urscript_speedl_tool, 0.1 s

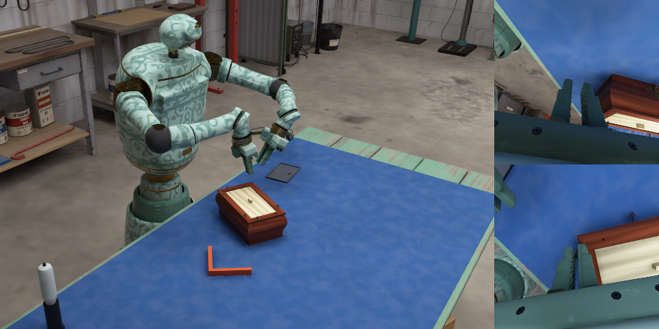R 29 940 1805, 21 97 11, 45 1 -89, 6. L 74 965 1927, -48 84 -24, 48 3 -87, 14. Base. Camera 1087, 1 45 89, 100 -2 0

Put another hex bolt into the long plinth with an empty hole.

speedl(in_tool([0.026, 0.112, 0.031, 0.05, -0.61, -0.01]), a=5) # right
rq_move(254) # right
speedl(in_tool([0.241, -0.054, 0.006, -0.02, 0.81, -0.25]), a=5) # left
rq_move(223) # left
set_base([0.000, 0.000, 0.00])
